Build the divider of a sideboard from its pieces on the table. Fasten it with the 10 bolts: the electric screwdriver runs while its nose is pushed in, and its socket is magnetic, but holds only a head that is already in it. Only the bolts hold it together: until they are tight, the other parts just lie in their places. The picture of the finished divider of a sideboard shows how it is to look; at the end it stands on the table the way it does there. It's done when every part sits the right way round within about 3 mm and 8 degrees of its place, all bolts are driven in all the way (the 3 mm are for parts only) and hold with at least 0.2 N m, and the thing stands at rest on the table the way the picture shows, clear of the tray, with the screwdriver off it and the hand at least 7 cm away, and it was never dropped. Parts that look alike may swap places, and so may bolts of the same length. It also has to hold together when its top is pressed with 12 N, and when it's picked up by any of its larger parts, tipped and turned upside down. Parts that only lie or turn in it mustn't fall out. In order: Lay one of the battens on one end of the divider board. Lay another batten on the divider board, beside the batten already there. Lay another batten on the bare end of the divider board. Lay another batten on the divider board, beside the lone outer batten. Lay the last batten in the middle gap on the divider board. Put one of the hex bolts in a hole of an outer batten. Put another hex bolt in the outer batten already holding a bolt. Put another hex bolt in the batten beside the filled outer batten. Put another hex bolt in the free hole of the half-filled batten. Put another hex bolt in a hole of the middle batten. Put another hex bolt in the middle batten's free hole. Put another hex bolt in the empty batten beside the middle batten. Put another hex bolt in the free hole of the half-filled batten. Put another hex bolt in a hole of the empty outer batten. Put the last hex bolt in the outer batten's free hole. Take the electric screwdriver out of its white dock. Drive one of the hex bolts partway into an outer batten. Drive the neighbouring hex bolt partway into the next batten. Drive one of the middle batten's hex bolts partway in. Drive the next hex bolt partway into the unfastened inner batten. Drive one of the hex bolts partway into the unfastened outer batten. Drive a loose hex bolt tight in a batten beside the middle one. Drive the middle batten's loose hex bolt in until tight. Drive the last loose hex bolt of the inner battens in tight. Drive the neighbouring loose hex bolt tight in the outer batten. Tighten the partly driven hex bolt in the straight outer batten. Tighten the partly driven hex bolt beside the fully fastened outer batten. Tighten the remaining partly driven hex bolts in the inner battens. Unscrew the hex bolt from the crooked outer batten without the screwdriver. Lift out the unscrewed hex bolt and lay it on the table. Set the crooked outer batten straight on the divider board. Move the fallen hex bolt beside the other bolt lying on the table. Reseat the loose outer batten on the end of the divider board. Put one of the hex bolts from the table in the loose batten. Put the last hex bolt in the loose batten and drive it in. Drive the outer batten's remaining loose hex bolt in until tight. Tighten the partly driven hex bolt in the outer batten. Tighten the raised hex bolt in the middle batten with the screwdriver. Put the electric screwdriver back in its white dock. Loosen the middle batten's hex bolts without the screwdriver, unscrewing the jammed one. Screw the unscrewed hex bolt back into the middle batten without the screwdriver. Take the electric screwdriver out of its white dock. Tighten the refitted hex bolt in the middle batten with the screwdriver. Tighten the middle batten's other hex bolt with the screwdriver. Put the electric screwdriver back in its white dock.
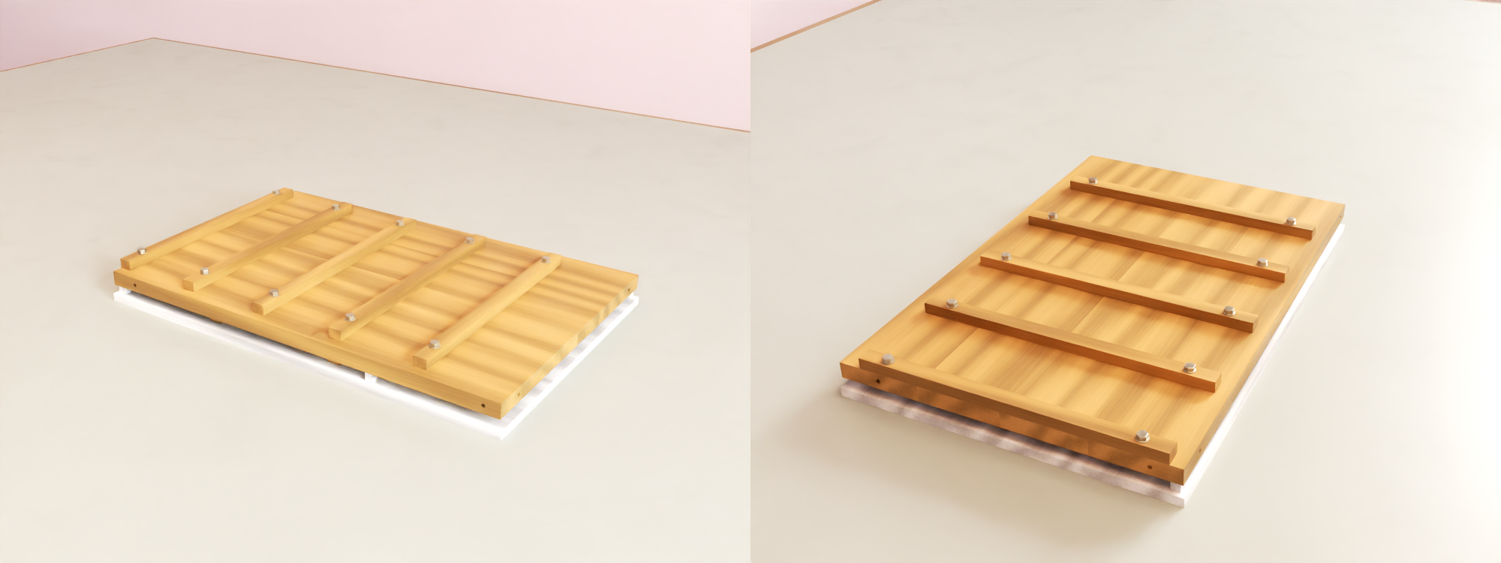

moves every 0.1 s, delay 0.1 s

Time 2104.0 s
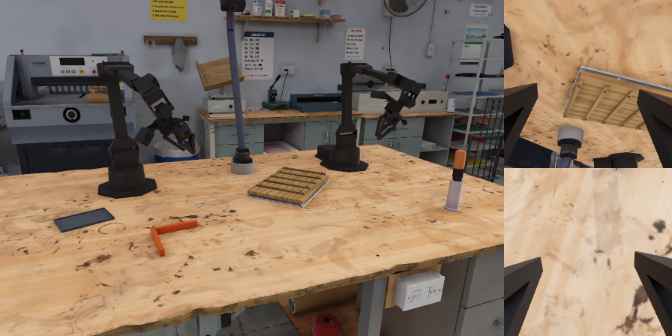C517 R454575531542583537562503422060 L620576587457589516475505403065

hold
hold
hold
hold
hold
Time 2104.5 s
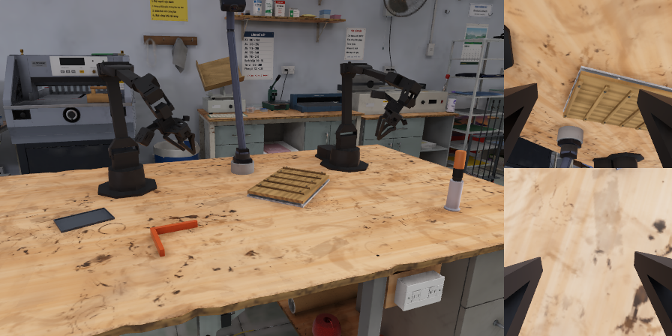C517 R454575531542583537562503422060 L620576587457589516475505403065

done
